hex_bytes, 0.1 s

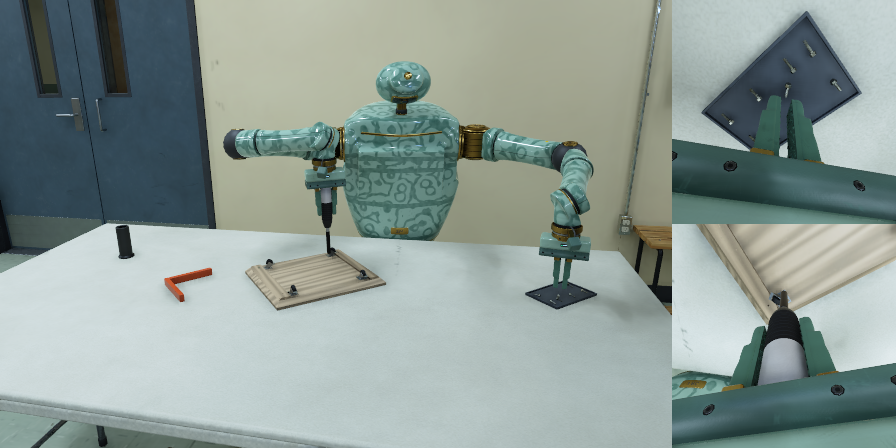R -36 415 1430, 2 100 3, -98 3 -18, 31. L 547 541 1178, 0 100 -1, -91 0 42, 9. Base. Camera 578, -1 30 95, 100 2 0

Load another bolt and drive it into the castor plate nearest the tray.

800800800800800800FFF800800800800800800E97800800800
